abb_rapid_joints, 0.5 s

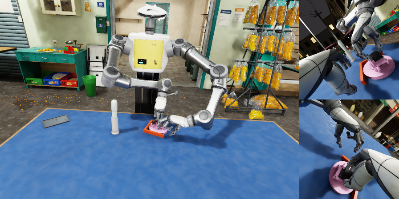R joints 70 12 -94 109 36 -102 129, 494 110 60, -3 -1 -100, 97 -25 -2, 29, tips 15 27 134, 26 72 136, 7 73 136, -11 46 62. L joints 61 48 -98 66 -4 60 56, 610 132 67, -9 -49 -87, 15 85 -50, 60, tips 12 -13 134, 26 -89 136, 7 -88 136, -11 -43 71. Torso joints 725. Base. Camera 1391 39 628, -90 -1 -43, -3 100 5
T_ROB_R: MoveAbsJ [69.6,12.0,-94.4,108.9,35.6,-102.1,128.7], vmax, fine, tool0;
T_ROB_R: g_MoveTo 29.0;
T_ROB_R: Set_thumb [14.7,27.2,134.0];
T_ROB_R: Set_index [25.6,72.2,135.7];
T_ROB_R: Set_middle [6.9,72.5,136.0];
T_ROB_R: Set_ring [-10.9,45.7,61.6];
T_ROB_L: MoveAbsJ [61.4,48.4,-97.6,65.7,-4.2,60.3,55.9], vmax, fine, tool0;
T_ROB_L: g_MoveTo 59.6;
T_ROB_L: Set_thumb [12.4,-12.8,134.0];
T_ROB_L: Set_index [25.6,-88.7,135.5];
T_ROB_L: Set_middle [7.0,-88.5,135.6];
T_ROB_L: Set_ring [-11.1,-43.4,70.9];
Set_torso [724.7];
Set_base [0.0,0.0,0.0];

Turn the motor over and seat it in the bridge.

T_ROB_R: g_MoveTo 14.4;
T_ROB_R: Set_thumb [13.7,35.3,132.2];
T_ROB_R: Set_index [25.5,68.9,135.2];
T_ROB_R: Set_middle [6.7,69.6,135.2];
T_ROB_R: Set_ring [-10.8,45.4,62.0];
T_ROB_L: g_MoveTo 59.7;
T_ROB_L: Set_thumb [12.8,-12.6,134.0];
T_ROB_L: Set_index [25.6,-88.8,135.5];
T_ROB_L: Set_ring [-11.1,-43.4,71.0];
